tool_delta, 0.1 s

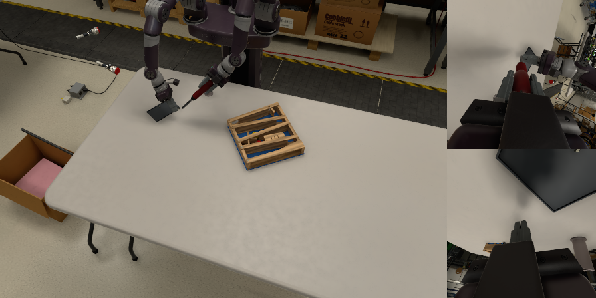R -297 1309 1301, 40 89 -23, 1 25 97, 2. L -136 1160 1283, -70 72 -4, -69 -66 30, 34. Base. Camera 1372, -3 78 62, 100 4 0

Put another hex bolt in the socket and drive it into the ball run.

R499461509526487509498 L517486497497513493490 B500500500
